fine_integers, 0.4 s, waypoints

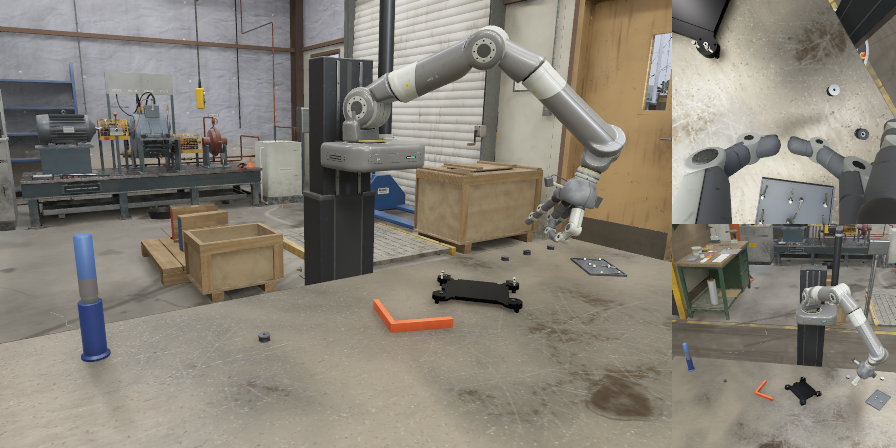R 538 298 91, -21 -30 -93, -85 52 2, 8, tips 0 -16 158, 30 125 157, 0 14 160, -30 124 157. Base. Camera 1342 -880 426, -84 50 -22, 51 86 0
53845,29797,9072,13679,-24360,2352,757,0,-1639,15780,3034,12456,15709,0,1448,16016,-3034,12434,15715,0,0,0

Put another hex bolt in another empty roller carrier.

57334,43820,4964,12277,-28925,-90,762,0,-1630,15842,3034,12486,15682,0,1477,16032,-3034,12464,15687,1,0,0
